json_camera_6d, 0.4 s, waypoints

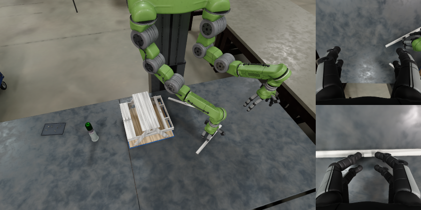R 342 208 1273, -1 62 79, -68 57 -46, 30, tips 19 -23 147, 18 23 147, -18 23 147, -18 -23 146. L 602 -2 1123, 0 62 78, -97 20 -16, 126, tips 18 74 147, 18 -74 147, -18 -74 147, -18 74 147. Base. Camera 1909, 0 -62 -78
{"right": {"position": [0.342, 0.208, 1.273], "rotation": [0.732, 0.542, -0.413, -0.681, 0.571, -0.458], "gripper": 0.030, "thumb": [0.019, -0.023, 0.147], "index": [0.018, 0.023, 0.147], "middle": [-0.018, 0.023, 0.147], "ring": [-0.018, -0.023, 0.146]}, "left": {"position": [0.602, -0.002, 1.123], "rotation": [0.258, 0.758, -0.599, -0.966, 0.200, -0.164], "gripper": 0.126, "thumb": [0.018, 0.074, 0.147], "index": [0.018, -0.074, 0.147], "middle": [-0.018, -0.074, 0.147], "ring": [-0.018, 0.074, 0.147]}, "base": [0.000, 0.000, 0.000]}

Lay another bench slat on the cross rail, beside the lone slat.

{"right": {"position": [0.341, 0.210, 1.278], "rotation": [0.732, 0.540, -0.415, -0.681, 0.572, -0.457], "gripper": 0.030, "thumb": [0.019, -0.023, 0.147], "index": [0.018, 0.023, 0.147], "middle": [-0.018, 0.023, 0.147], "ring": [-0.018, -0.023, 0.146]}, "left": {"position": [0.602, -0.002, 1.123], "rotation": [0.258, 0.758, -0.599, -0.966, 0.199, -0.164], "gripper": 0.126, "thumb": [0.018, 0.074, 0.147], "index": [0.018, -0.074, 0.147], "middle": [-0.018, -0.074, 0.147], "ring": [-0.018, 0.074, 0.147]}, "base": [0.000, 0.000, 0.000]}
